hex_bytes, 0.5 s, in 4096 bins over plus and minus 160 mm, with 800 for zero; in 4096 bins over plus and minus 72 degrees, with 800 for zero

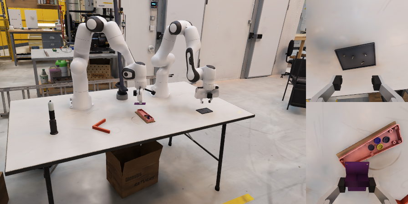R -58 636 1607, 5 100 -2, -2 -2 -100, 40. L 453 662 1728, 0 100 0, 95 0 31, 56. Camera 746, 2 37 93, 100 -5 0

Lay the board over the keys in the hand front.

9769CB8448037DEB6BFF98008008008008008004DF
